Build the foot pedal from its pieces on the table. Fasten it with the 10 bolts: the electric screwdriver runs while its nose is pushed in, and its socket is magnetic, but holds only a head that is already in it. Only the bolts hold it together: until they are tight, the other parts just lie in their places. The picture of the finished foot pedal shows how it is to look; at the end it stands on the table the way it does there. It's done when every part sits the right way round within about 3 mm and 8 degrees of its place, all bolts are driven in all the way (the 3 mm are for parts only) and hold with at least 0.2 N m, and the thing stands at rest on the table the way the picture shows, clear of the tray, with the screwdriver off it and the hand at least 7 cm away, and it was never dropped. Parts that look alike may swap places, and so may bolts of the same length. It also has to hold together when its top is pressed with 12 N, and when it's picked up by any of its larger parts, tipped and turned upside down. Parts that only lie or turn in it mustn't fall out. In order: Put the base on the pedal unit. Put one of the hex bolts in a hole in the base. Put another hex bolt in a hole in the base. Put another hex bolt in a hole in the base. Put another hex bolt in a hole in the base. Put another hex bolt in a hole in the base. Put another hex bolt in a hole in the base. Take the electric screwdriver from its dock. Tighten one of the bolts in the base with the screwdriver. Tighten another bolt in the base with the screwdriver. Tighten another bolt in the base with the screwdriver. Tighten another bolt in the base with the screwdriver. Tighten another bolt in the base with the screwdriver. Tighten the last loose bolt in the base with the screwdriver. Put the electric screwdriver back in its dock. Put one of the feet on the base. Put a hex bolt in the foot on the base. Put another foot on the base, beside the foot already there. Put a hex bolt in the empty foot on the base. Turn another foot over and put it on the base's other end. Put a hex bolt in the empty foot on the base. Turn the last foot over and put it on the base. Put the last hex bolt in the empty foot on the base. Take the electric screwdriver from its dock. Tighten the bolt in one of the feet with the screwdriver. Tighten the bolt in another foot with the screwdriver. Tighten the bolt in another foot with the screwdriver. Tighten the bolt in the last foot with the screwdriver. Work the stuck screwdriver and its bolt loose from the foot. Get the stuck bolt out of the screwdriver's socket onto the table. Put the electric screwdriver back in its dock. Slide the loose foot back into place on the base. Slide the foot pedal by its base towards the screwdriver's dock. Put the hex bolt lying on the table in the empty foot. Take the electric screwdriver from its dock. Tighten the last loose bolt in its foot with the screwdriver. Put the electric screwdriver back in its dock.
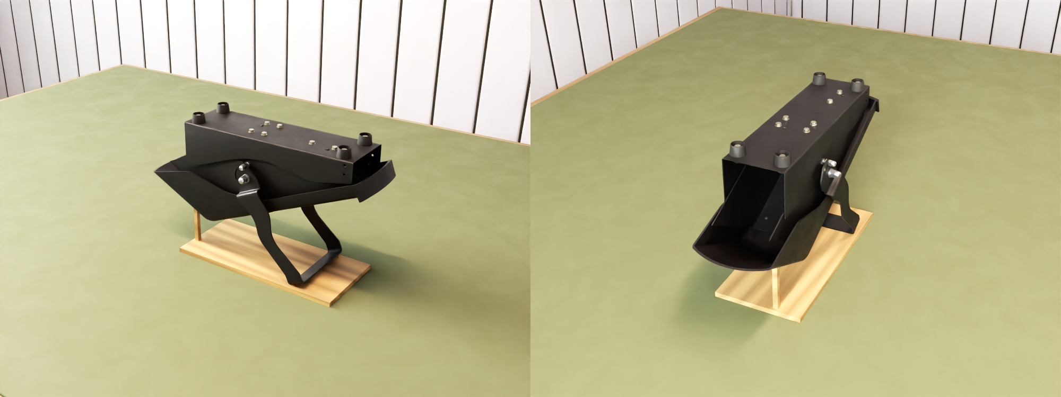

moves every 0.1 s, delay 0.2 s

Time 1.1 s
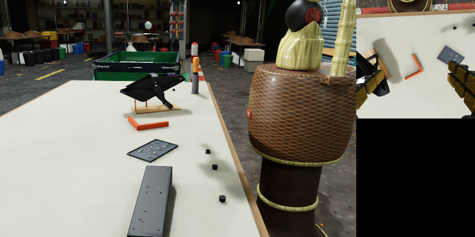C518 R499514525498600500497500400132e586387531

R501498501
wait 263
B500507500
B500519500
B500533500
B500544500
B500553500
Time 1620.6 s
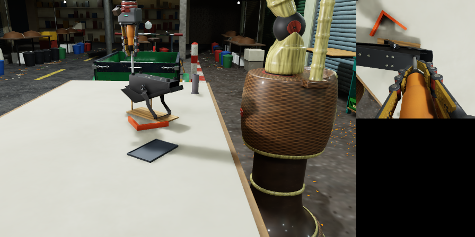C518 R452532570502600504411500546025e546419569

hold
hold
hold
hold
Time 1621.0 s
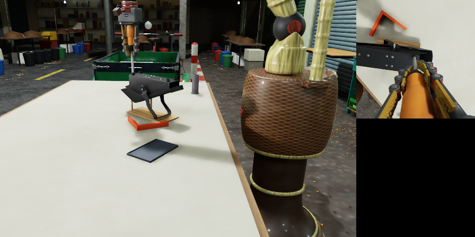C518 R452532570502600505411499546025e547418569

hold
hold
hold
hold
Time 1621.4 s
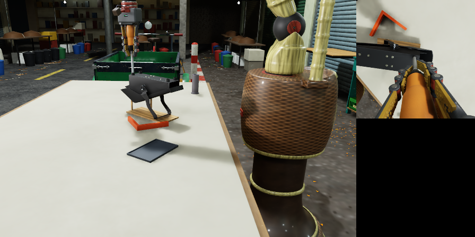C518 R452532570502600504411500546025e546419569

hold
hold
hold
hold
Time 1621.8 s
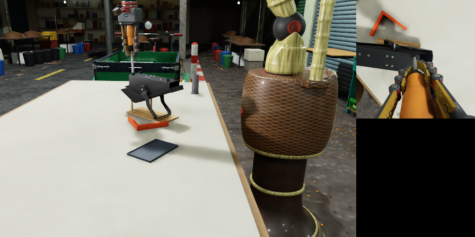C518 R452532570502600504411500546025e546419569

hold
hold
hold
hold
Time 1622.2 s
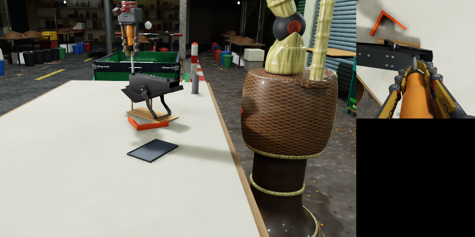C518 R452532570502600504411500546025e546419569

hold
hold
hold
hold
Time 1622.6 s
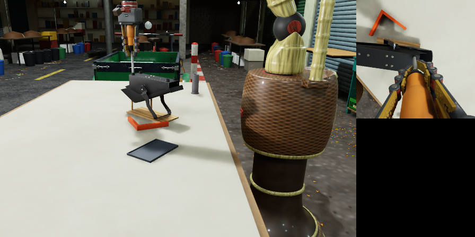C518 R452532570502600505411500546025e547418569

hold
hold
hold
hold
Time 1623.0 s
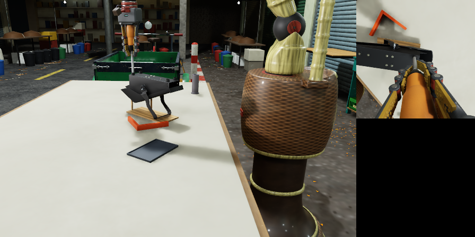C518 R452532570502600504411500546025e546418569

hold
hold
hold
hold
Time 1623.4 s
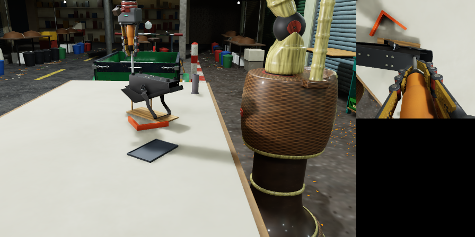C518 R452532570502600504411500546025e546419569

hold
hold
hold
hold
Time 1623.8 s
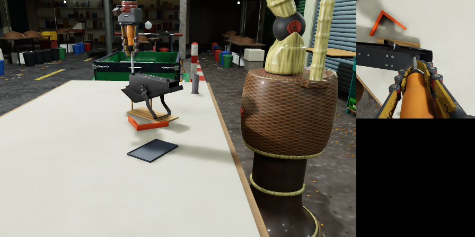C518 R452532570502600505411499546025e547418569

hold
hold
hold
hold
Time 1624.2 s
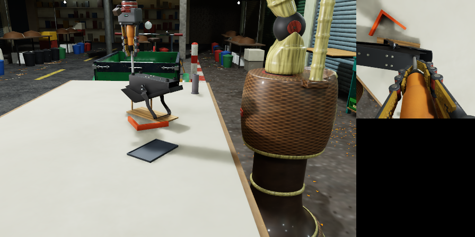C518 R452531570502600505411500546025e546419569

hold
hold
hold
hold
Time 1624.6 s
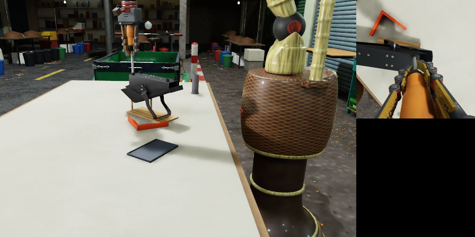C518 R452532570502600504411500546025e546418569

hold
hold
hold
hold
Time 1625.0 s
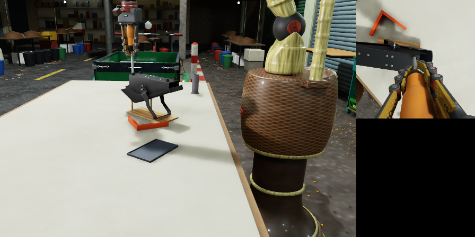C518 R452532570502600505411500546025e547418569

hold
hold
hold
hold
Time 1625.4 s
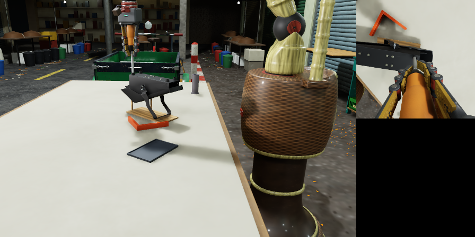C518 R452532570502600504411500546025e546419569

hold
hold
hold
hold
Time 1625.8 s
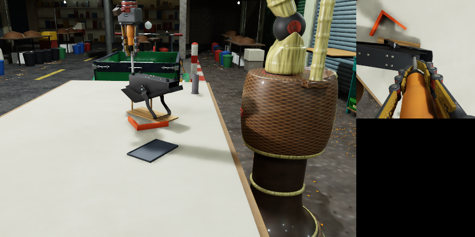C518 R452532570502600505411500546025e546419569

hold
hold
hold
hold
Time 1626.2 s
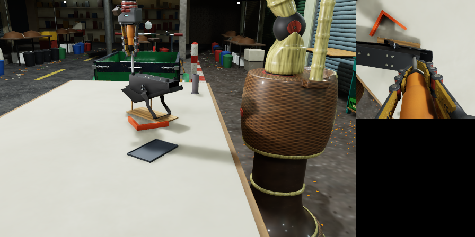C518 R452532570502600504411500546025e546419569

hold
hold
hold
hold
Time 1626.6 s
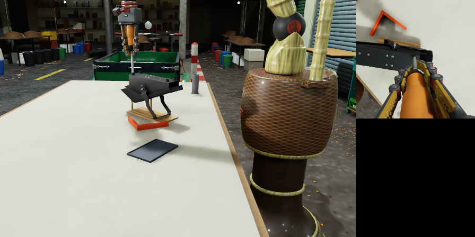C518 R452532570502600504411500546025e546419569

hold
hold
hold
hold
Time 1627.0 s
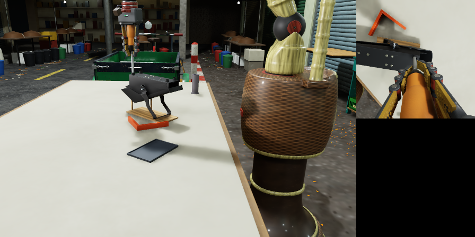C518 R452532570502600505411499546025e547418569

hold
hold
hold
hold
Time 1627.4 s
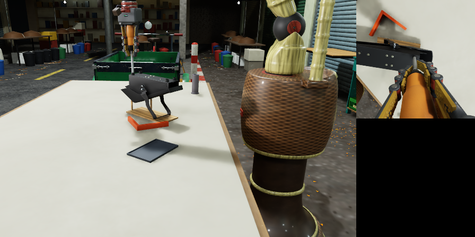C518 R452532570502600504411500546025e546419569

hold
hold
hold
hold
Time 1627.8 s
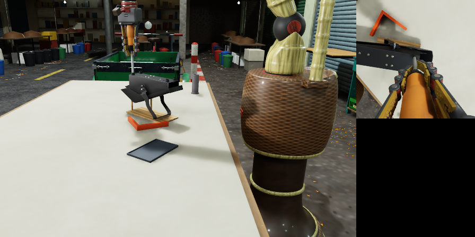C518 R452532570502600504411500546025e546419569

hold
hold
hold
hold
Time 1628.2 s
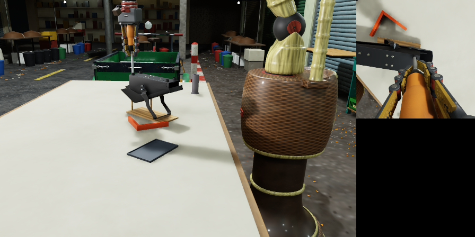C518 R452532570502600504411500546025e546419569

hold
hold
hold
hold
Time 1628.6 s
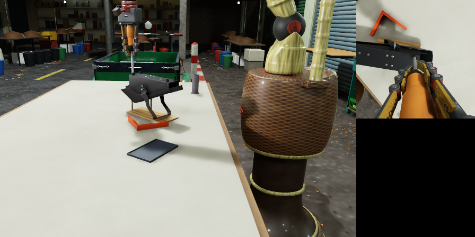C518 R452532570502600504411500546025e546419569

hold
hold
hold
hold
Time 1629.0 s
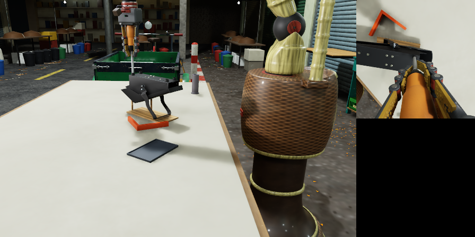C518 R452532570502600504411500546025e547418569

hold
hold
hold
hold
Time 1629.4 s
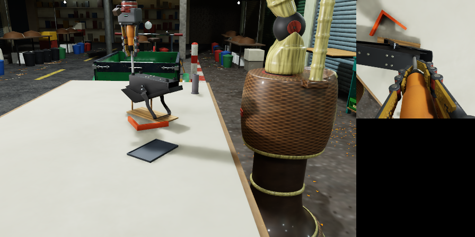C518 R452532570502600504411500546025e546419569

hold
hold
hold
hold
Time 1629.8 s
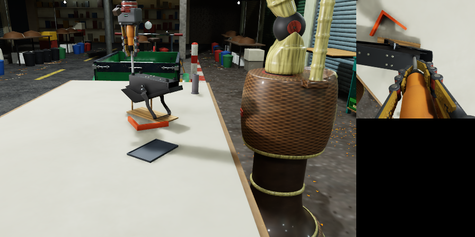C518 R452532570502600504411500546025e546419569

hold
hold
hold
hold
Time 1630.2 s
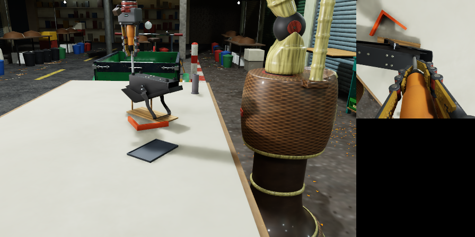C518 R452532570502600504411500546025e546419569

hold
hold
hold
hold
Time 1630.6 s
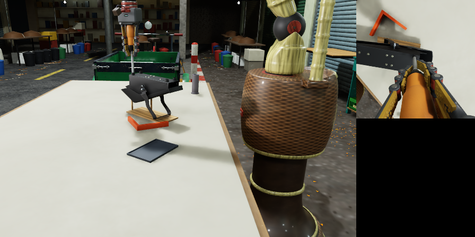C518 R452532570502600504411500546025e546419569

hold
hold
hold
hold
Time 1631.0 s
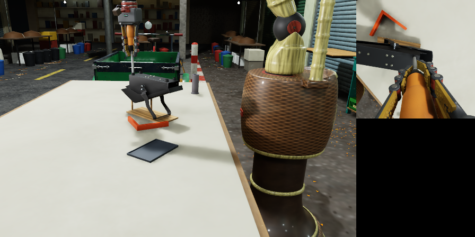C518 R452532570502600504411500546025e546419569

hold
hold
hold
hold
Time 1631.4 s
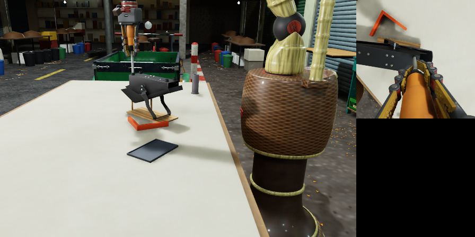C518 R452532570502600504411500546025e546419569

hold
hold
hold
hold
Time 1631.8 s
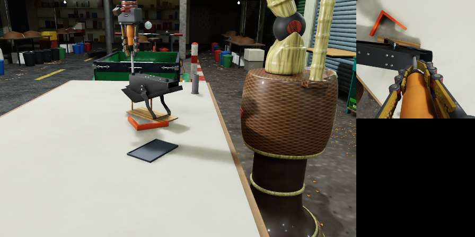C518 R452532570502600504411500546025e546419569

hold
hold
hold
hold
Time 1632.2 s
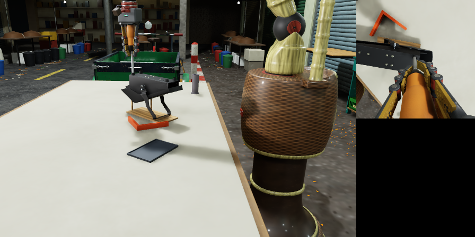C518 R452532570502600504411500546025e546419569

hold
hold
hold
hold
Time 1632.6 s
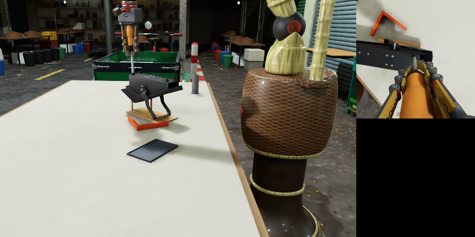C518 R452532570502600504411500546025e546419569

hold
hold
hold
hold
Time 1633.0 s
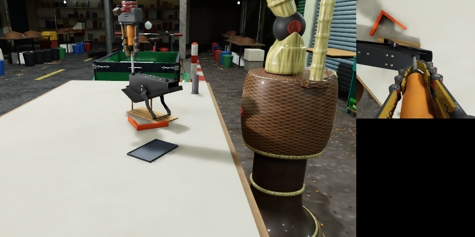C518 R452532570502600505411499546025e547418569

hold
hold
hold
hold
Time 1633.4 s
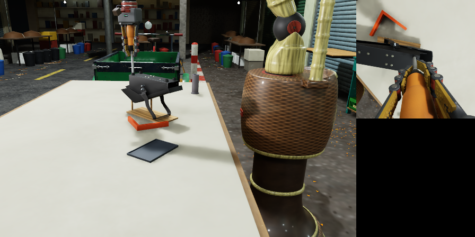C518 R452532570502600504411500546025e546419569

hold
hold
hold
hold
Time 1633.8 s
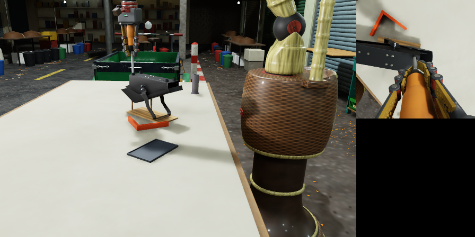C518 R452532570502600504411500546025e546419569

hold
hold
hold
hold
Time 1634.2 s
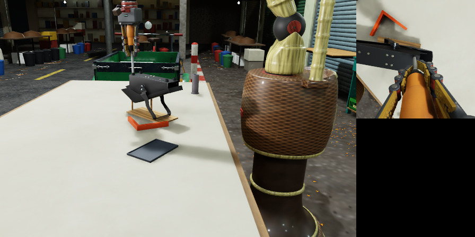C518 R452532570503600504411500546025e546419569

hold
hold
hold
hold
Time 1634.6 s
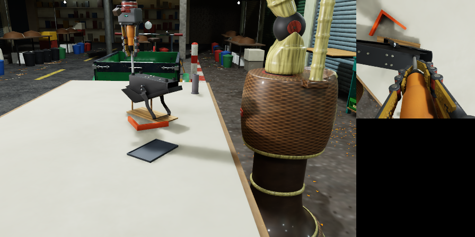C518 R452532570502600505411500546025e547418569

hold
hold
hold
hold
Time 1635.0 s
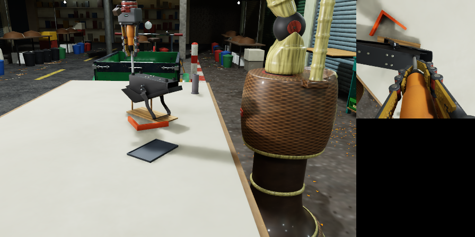C518 R452532570502600504411500546025e546419569

hold
hold
hold
hold
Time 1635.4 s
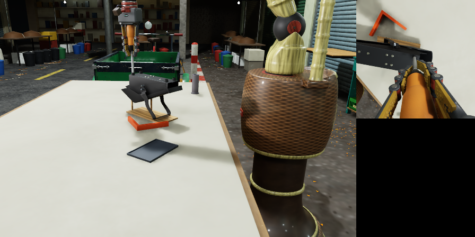C518 R452532570502600505411499546025e547418569

hold
hold
hold
hold
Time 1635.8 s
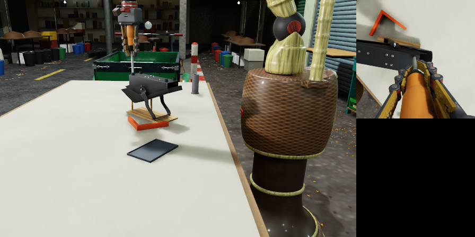C518 R452532570502600505411499546025e547418569

hold
hold
hold
hold
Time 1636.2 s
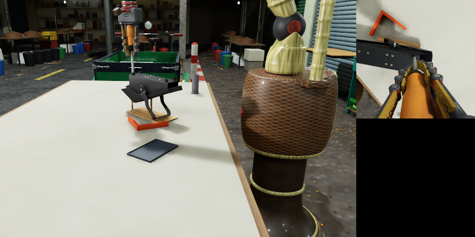C518 R452532570502600505411500546025e547418569

hold
hold
hold
hold
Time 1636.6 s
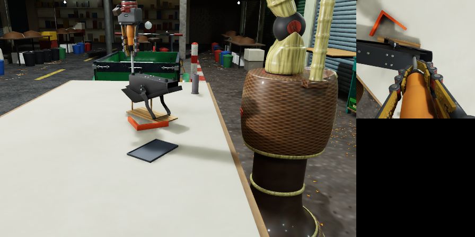C518 R452532570502600504411500546025e546419569

hold
hold
hold
hold
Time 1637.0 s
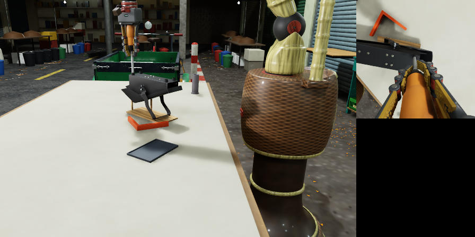C518 R452532570502600504411500546025e546419569

hold
hold
hold
hold
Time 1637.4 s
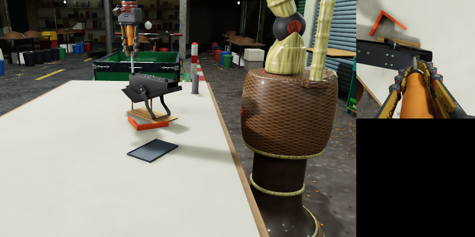C518 R452532570502600504411500546025e546419569

hold
hold
hold
hold
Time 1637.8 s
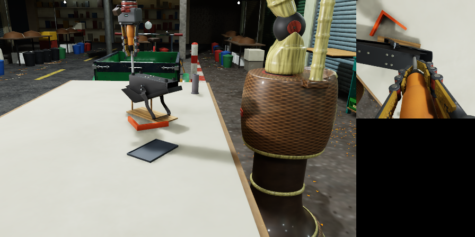C518 R452532570502600504411500546025e546419569

hold
hold
hold
hold
